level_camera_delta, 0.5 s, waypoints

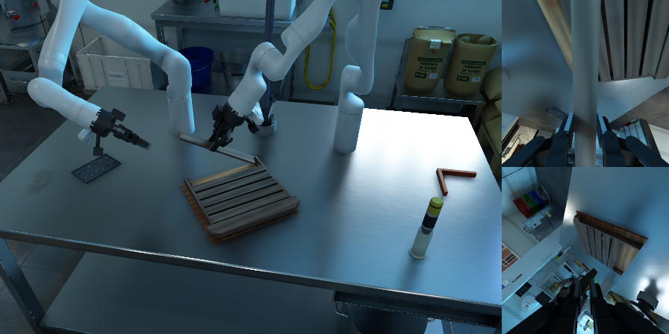R -327 685 1001, 87 46 -16, -20 64 74, 11. L -113 699 1032, -53 85 3, 16 14 -98, 30. Camera 914, 0 61 79, 100 0 0

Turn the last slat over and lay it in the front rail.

R431525547460465542500 L498579564488471437490
